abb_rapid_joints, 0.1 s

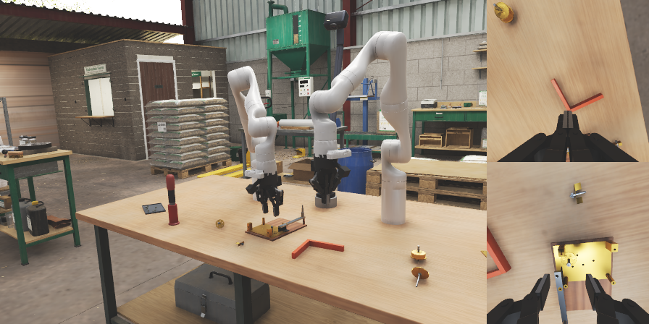R joints 26 43 -21 86 14 55 -63, 453 10 866, -5 3 -100, -21 -98 -2, 53. L joints -8 25 -25 101 12 57 87, 475 251 950, 0 0 -100, 94 -34 0, 0. Camera 1568 829 1297, -75 -63 -18, -64 77 -5
T_ROB_R: MoveAbsJ [26.4,43.1,-21.3,85.6,13.6,55.1,-62.6], vmax, fine, tool0;
T_ROB_R: g_MoveTo 52.8;
T_ROB_L: MoveAbsJ [-7.7,24.9,-25.4,100.8,12.3,56.9,87.5], vmax, fine, tool0;
T_ROB_L: g_MoveTo 0.0;

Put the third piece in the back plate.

T_ROB_R: MoveAbsJ [29.2,42.7,-18.3,88.1,13.6,51.2,-69.9], vmax, fine, tool0;
T_ROB_R: g_MoveTo 31.5;
T_ROB_L: g_MoveTo 0.5;
